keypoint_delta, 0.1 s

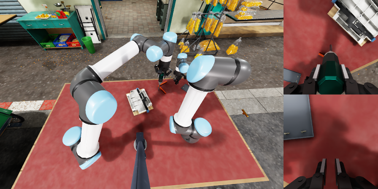R 380 766 679, 10 98 -19, -81 -3 -59, 15. L 157 534 542, 1 100 -2, -90 2 44, 33. Camera 852, 0 83 56, 100 0 0

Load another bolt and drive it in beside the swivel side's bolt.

R552501495492503520494504518 L500499500529499486470500515
